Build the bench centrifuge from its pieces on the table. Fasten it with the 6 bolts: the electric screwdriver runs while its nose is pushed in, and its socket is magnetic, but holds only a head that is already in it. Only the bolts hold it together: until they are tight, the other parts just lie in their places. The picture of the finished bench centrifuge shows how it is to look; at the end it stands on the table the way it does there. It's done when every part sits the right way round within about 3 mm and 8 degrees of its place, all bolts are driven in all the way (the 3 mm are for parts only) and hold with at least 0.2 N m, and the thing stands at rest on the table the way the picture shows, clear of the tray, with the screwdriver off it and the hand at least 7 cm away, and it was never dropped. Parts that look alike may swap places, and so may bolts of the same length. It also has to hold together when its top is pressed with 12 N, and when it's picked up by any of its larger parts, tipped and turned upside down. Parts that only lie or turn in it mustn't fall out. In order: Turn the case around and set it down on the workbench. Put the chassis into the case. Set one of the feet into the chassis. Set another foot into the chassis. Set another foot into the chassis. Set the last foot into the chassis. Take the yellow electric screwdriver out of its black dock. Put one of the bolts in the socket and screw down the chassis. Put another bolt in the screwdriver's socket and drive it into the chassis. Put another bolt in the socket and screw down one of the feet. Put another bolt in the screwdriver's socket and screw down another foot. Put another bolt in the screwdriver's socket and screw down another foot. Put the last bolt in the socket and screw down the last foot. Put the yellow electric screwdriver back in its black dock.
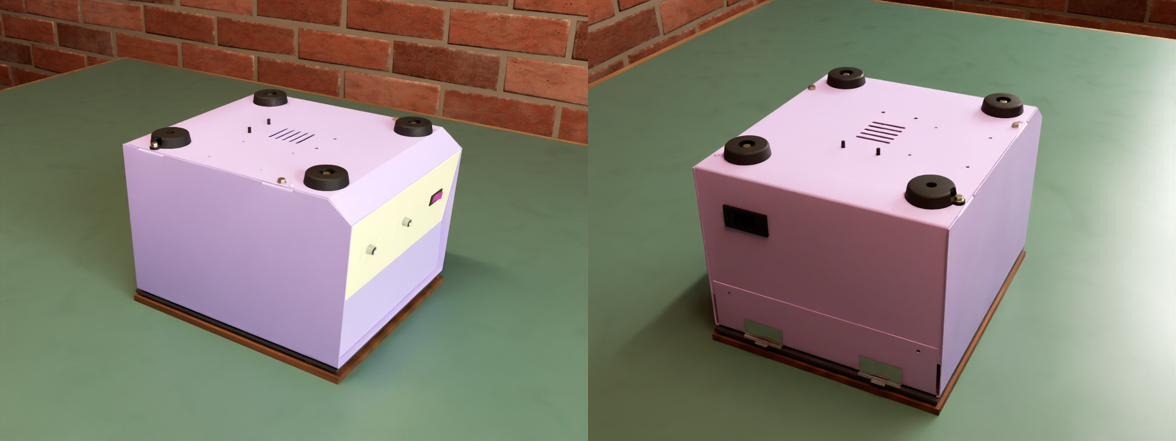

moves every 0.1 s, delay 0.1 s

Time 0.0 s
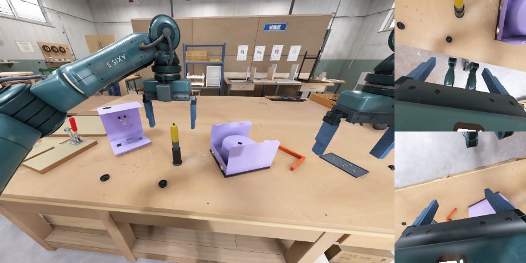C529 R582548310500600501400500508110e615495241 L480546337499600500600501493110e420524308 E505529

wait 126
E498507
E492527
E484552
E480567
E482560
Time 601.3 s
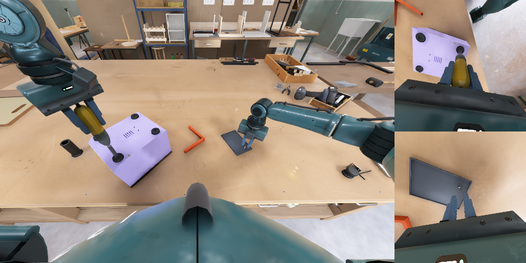C546 R557629349499600499586501449016e606556294 L433563312499600500446500416029e374527269 E500546

L499502500
L500503500
L500505500
hold
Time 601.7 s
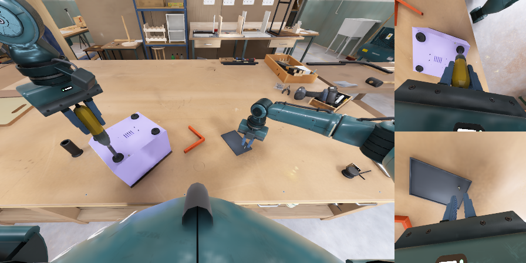C546 R557629349499600499586501449016e606556294 L433563312500600500446500416029e374528269 E500546

L500504500
hold
L499504501
L499503500
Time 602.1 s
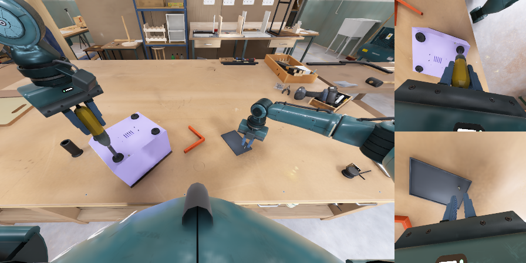C546 R557629349499600499586501449016e606556294 L433564312500600500446500416029e374528269 E500546

hold
L500503499
L501504500
L500504501
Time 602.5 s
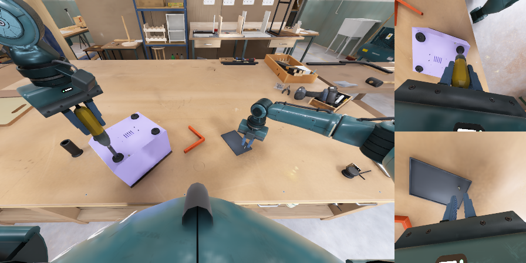C546 R557629349499600499586501449016e606556294 L432564312500600501446500416029e374528268 E500546

L499503501
L499503500
L500503499
hold
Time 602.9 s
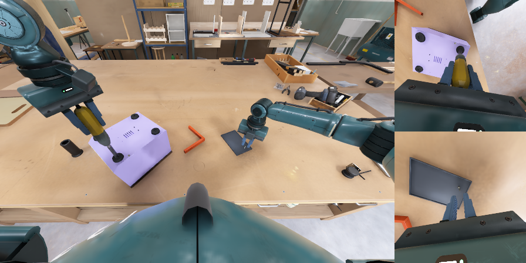C546 R557629349499600499586501449016e606556294 L432564312500600500446500416029e374528268 E500546

L500504500
hold
hold
hold
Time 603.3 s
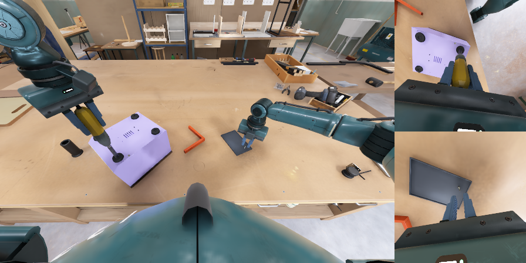C546 R557629349499600499586501449016e606556294 L432564312500600500446500416029e374528268 E500546

hold
hold
hold
hold
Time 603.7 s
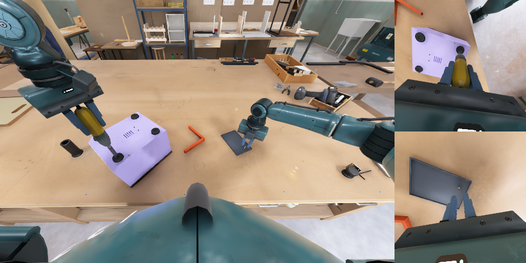C546 R557629349499600499586501449016e606556294 L432564312500600500446500416029e374528268 E500546

L500504500
hold
hold
hold
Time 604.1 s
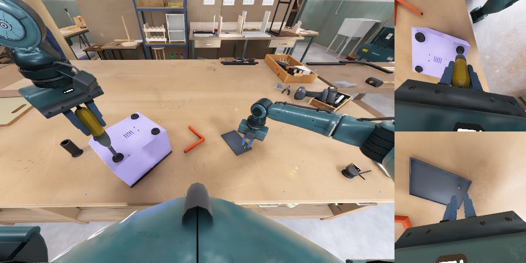C546 R557629349499600499586501449016e606556294 L433564312500600500446500416029e374528268 E500546

hold
hold
L500504500
hold
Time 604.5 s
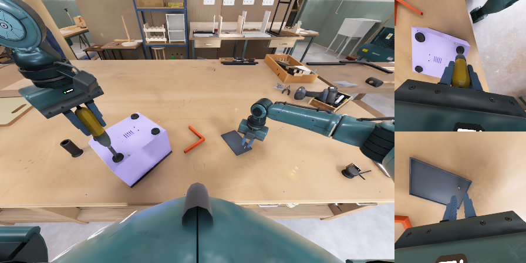C546 R557629349499600499586501449016e606556294 L433564312500600500446500416029e374528268 E500546

hold
hold
hold
hold
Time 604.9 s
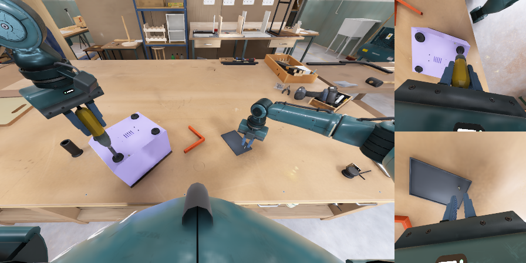C546 R557629349499600499586501449016e606556294 L433564312500600500446500416029e374529268 E500546

hold
hold
L500504500
hold
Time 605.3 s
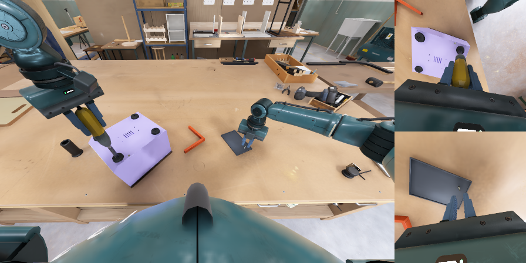C546 R557629349499600499586501449016e606556294 L433564312500600500446500416029e374529268 E500546

hold
hold
hold
hold
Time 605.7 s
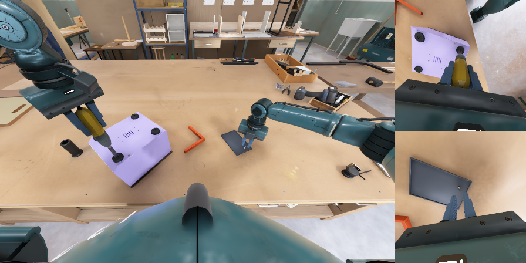C546 R557629349499600499586501449016e606556294 L433565312500600500446500416029e374529268 E500546

hold
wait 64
R500501501
R502505503500502500500
R504510505500503500497
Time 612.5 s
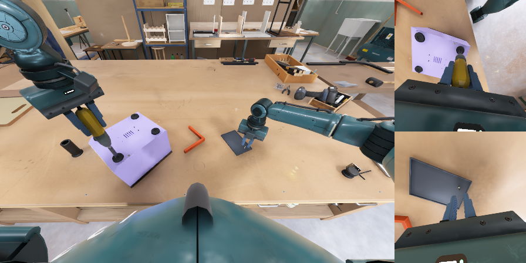C546 R557629349499600499586501449016e606556294 L433565312500600500446500416029e374529268 E500546

R505513507500504500507
R504515508500505500500
R503513506
R502509503
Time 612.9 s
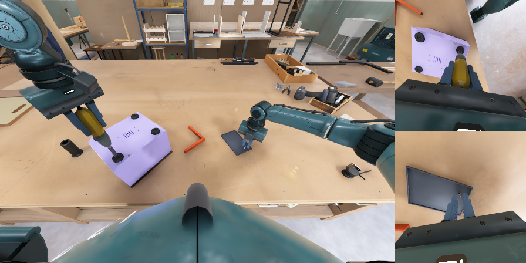C546 R559634352498600499583501444013e604559295 L433565312500600500446500416029e374529268 E500546

R501506501
R500505500
hold
hold
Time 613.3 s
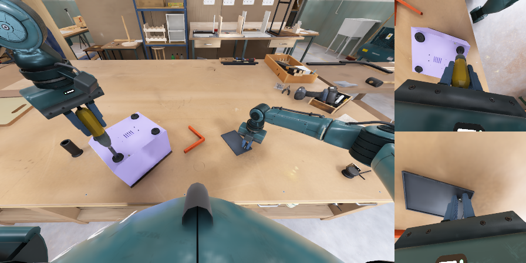C546 R560638353498600499583501444013e603560295 L433565312500600500446500416029e374529268 E500546

R500501500500500500497
hold
R499501501500500500497
hold
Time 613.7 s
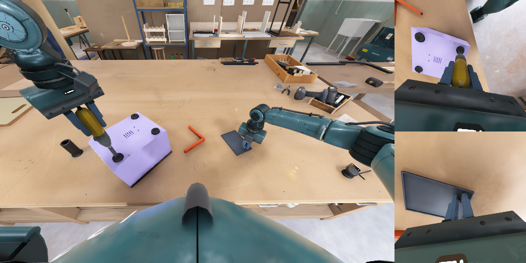C546 R560638353498600499583501444010e603560295 L433565312500600500446500416029e374529268 E500546

hold
R500501500500500500497
hold
hold
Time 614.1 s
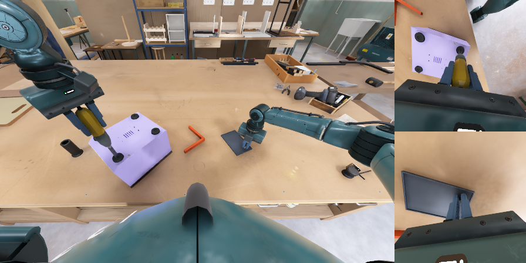C546 R560638353499600499583501444006e603560295 L433565312500600500446500416029e374529268 E500546

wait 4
R499500501
R498498502
R497497504
R497499506
R498501506500500500507
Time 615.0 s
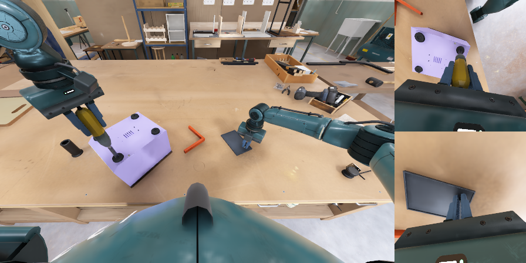C546 R559637353499600499583501444006e602560296 L433565312500600500446500416029e374529268 E500546

hold
hold
hold
hold
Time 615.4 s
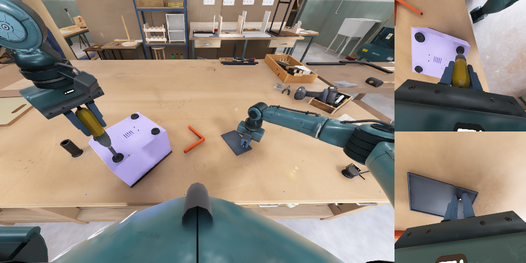C546 R559637355499600499583501444013e601560296 L433565312500600500446500416029e374529268 E500546

hold
hold
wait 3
R499495500
R498489499500500500504
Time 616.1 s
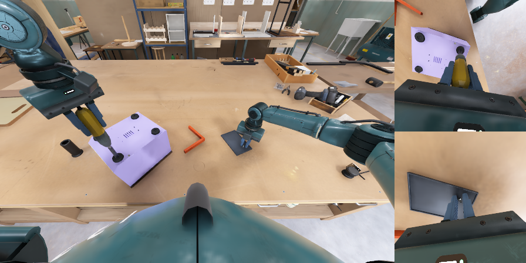C546 R559637355499600499583501444013e601560296 L433565312500600500446500416029e374529268 E500546

R495483495
R493482489
R494487490
R497495495
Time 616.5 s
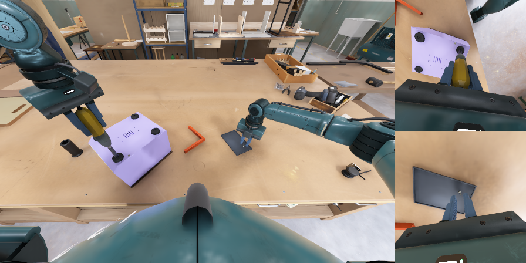C546 R557631352499600499583501444017e603558296 L433565312500600500446500416029e374529268 E500546

hold
hold
hold
hold
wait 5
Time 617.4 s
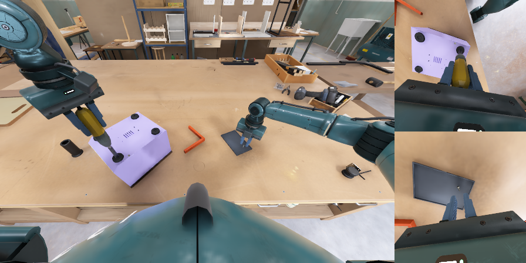C546 R556630351499600499583501444017e604557295 L433565312500600500446500416029e374529268 E500546

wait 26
R500502501500500500497
R500507501500500500507
R500512501500500500504
R500515501
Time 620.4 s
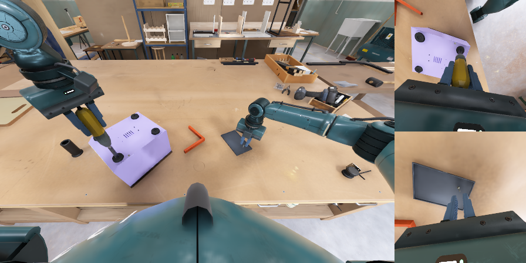C546 R556631351499600499583501444014e603558295 L433565312500600500446500416029e374529268 E500546

R500514501
R500511501
R500507501
R500505501
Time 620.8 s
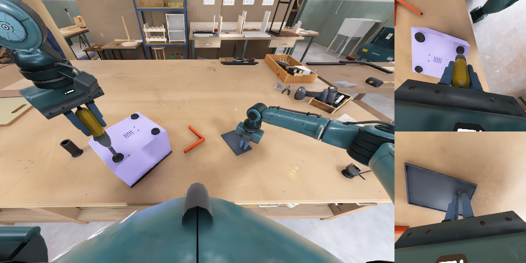C546 R556636352499600499583501444011e602560296 L433565312500600500446500416029e374529268 E500546

R500504500
hold
R500501500500500500489
hold
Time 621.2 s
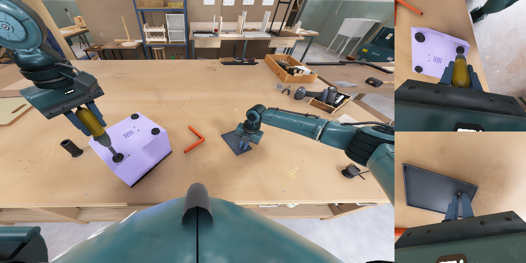C546 R556638352499600499583501444011e602561296 L433565312500600500446500416029e374529268 E500546

hold
hold
hold
hold
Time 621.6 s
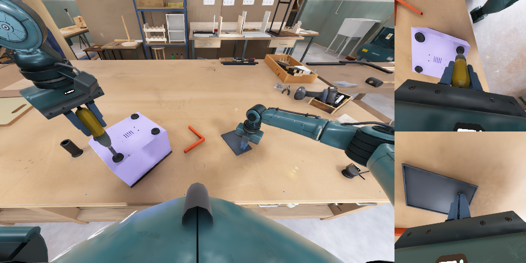C546 R556638352499600499583501444002e602561296 L433565312500600500446500416029e374529268 E500546

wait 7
R500500500 L500503500
R500495500 L500501500
R499487500501500500500e504491500 L500498500
R494476500506495501500 L500489499
R488468498512490502500 L501480500
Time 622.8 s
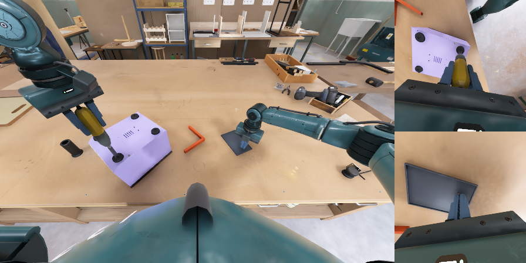C546 R556635352499600500583501444002e602560295 L433564312500600500446500416029e374528268 E500546

R481466495517485503500 L506475501500495500500
R475467493520482504500 L512479503500489500500
R468471491521481504500 L520487504500481500500
R463475489521481505500 L527493504500475500500e514485517
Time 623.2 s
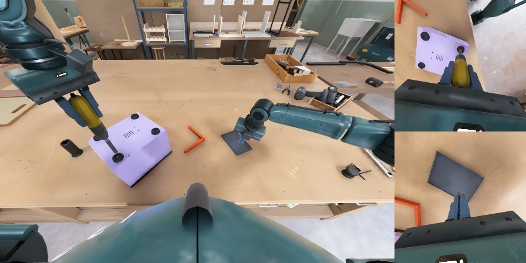C546 R549622350492597522592515464002e610554291 L435556313500600500452500412029e376525272 E500546

R462479487521481505500 L529497505500472500500
R462481486522481504500 L530498506500471500500
R461482486522481504500 L530498506500471500500
R459483485521481504500 L530498507500471500500
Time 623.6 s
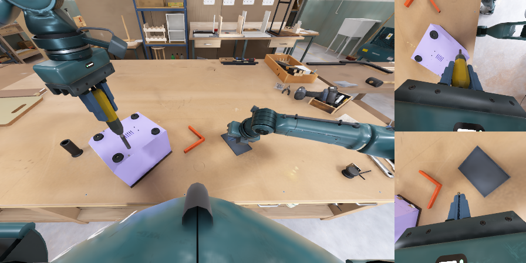C546 R533612344477585547596528497002e614555287 L446554315500600500490500401029e383519280 E500546

R458484484521481504500 L530497507501472500500
R457484484522481505500 L529497506501472500500e521485514
R456484484522480505500 L530497506500471500500
R457485483522481504500 L530498506500471499500
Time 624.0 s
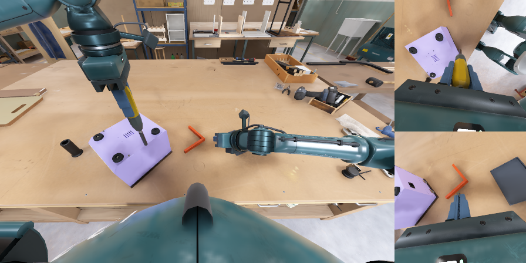C546 R515605337456565562590529533002e612560286 L459553318499600501531501405029e392514287 E500546

R458487482522481504500 L530498507500472499500
R458487480522481504500 L529497507500473500500
R458486479522481504500 L529497506500478500500e526487510
R460487479521481504500 L527498505501484500500
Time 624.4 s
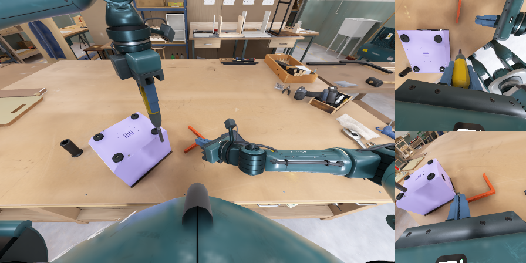C546 R497599330435542564574517565002e608568287 L471552320499600500567500426029e403509293 E500546

R466489482518484504500 L522498504501491500500
R475492487513488503500 L515499503
R486495492507493502500 L508499501
L503499500
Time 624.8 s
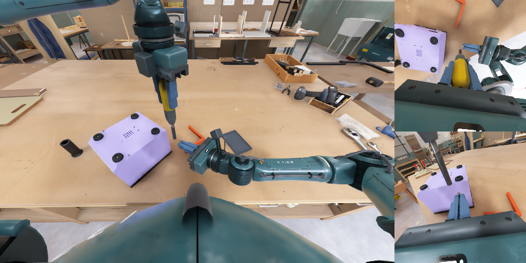C546 R483595322419522555557502582002e602575288 L480552322499600501578501437029e411505297 E500546

hold
hold
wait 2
R500500500
hold
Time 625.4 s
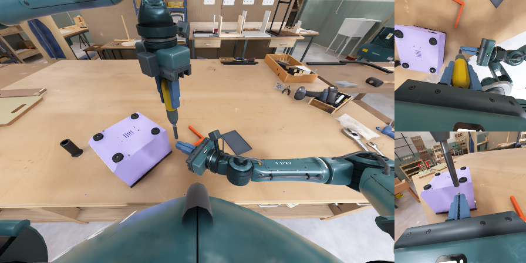C546 R482594321418520554555501584002e602576288 L481552322499600501578501437029e412505297 E500546

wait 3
L500500500
L500501500
L501503499
L501504499
L501504499
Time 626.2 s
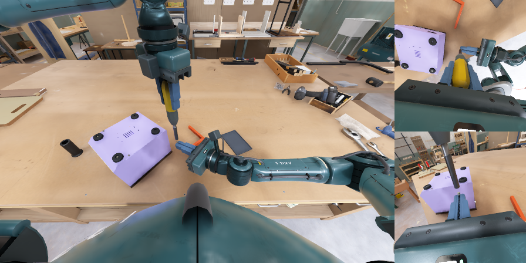C546 R482594321418520554555501584002e602576288 L481553322499600501578501437029e412506297 E500546

L500504499
L500503500
L500502500
L501502500
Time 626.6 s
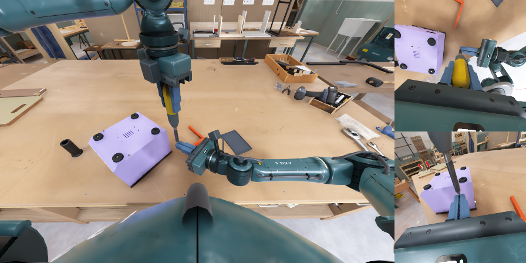C546 R482594321418520554555501584002e602576288 L481555322499600501578501437029e412507297 E500546

hold
L500501500
L500501500
L500502499
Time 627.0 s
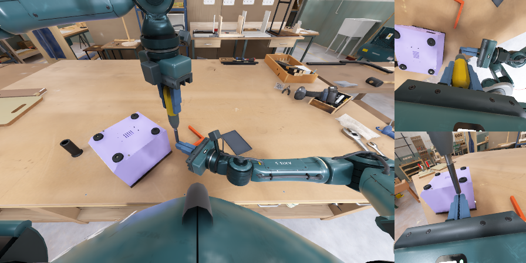C546 R482594321418520554555501584002e602576288 L482556322499600501578501437029e412507298 E500546

L500502499
L500499500
L500498500
hold
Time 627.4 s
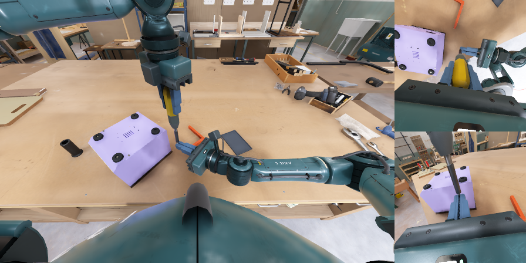C546 R482594321418521554555500584002e602576288 L482556322499600501578501437029e412507298 E500546

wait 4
L500500500
hold
hold
L499500499
L499500498
L501500498
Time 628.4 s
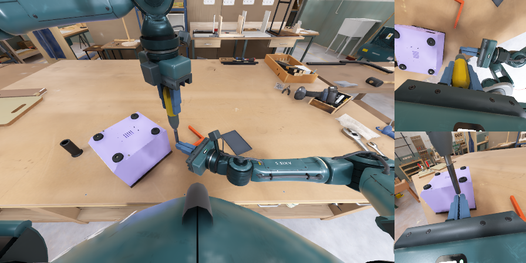C546 R482594321418521553555501584002e602576288 L481556322499600501578501437029e411507298 E500546

L502500499
L503500501
L501500503
L499501503
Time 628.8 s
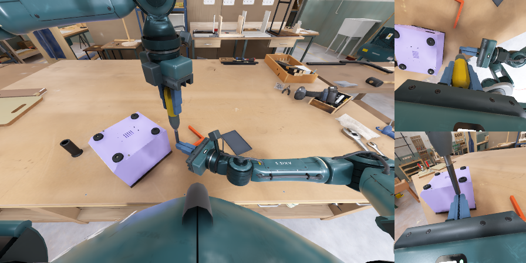C546 R482594321418521554555501584002e602576288 L482556322499600501578501437029e412507298 E500546

L496501501
L496500498
L498500496
L501500496
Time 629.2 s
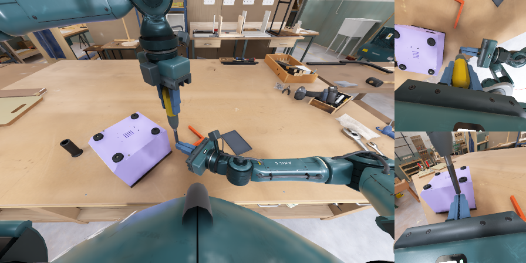C546 R482594321418521553555501584002e602576288 L481556322500600501578501437029e411508298 E500546

L502500498
L502500501
hold
hold
